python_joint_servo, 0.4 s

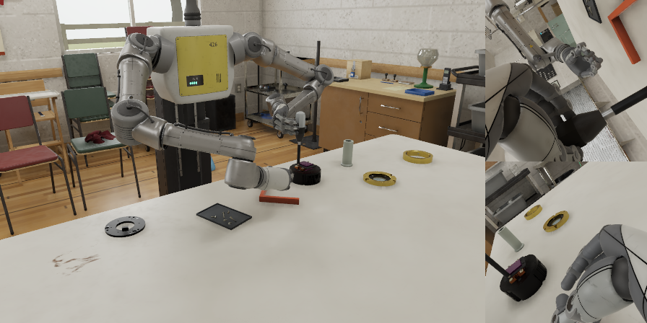R joints 55 37 -64 77 134 -54 -5, 567 5 96, -73 53 -43, 63 77 -10, 0, tips 18 39 122, 19 62 124, 7 47 81, -11 44 72. L joints 15 69 -73 136 -65 -50 22, 454 195 199, 98 17 -13, -17 99 1, 27, tips 15 -28 134, 26 -71 135, 7 -71 135, -11 -72 131. Torso joints 733. Base. Camera 1480 -739 583, -78 52 -35, 56 83 -2
right.servo_j([0.961, 0.641, -1.118, 1.348, 2.332, -0.938, -0.096])
right.gripper.move(0.000)
right.move_thumb(0.018, 0.039, 0.122)
right.move_index(0.019, 0.062, 0.124)
right.move_middle(0.007, 0.047, 0.081)
right.move_ring(-0.011, 0.044, 0.072)
left.servo_j([0.269, 1.205, -1.274, 2.380, -1.130, -0.868, 0.387])
left.gripper.move(0.027)
left.move_thumb(0.015, -0.028, 0.134)
left.move_index(0.026, -0.071, 0.135)
left.move_middle(0.007, -0.071, 0.135)
left.move_ring(-0.011, -0.072, 0.131)
torso.move(0.733)
base.move(0.000, 0.000, 0.000)

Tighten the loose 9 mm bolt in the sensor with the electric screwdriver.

right.move_thumb(0.018, 0.039, 0.123)
right.move_ring(-0.011, 0.043, 0.072)
left.servo_j([0.269, 1.205, -1.274, 2.381, -1.129, -0.869, 0.385])
left.gripper.move(0.012)
left.move_thumb(0.012, -0.059, 0.123)
left.move_index(0.023, -0.055, 0.129)
left.move_middle(0.007, -0.063, 0.133)
left.move_ring(-0.011, -0.067, 0.130)
